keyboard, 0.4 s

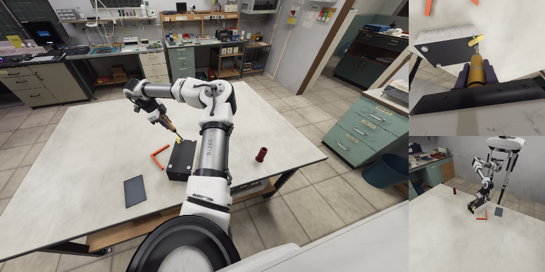R -183 473 530, 40 91 11, -6 -9 99, 30. Base. Head -17 47. Camera 712, 0 73 69, 100 0 0

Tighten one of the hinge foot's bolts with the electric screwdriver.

> d7 r12 w2 e4 j5 x29
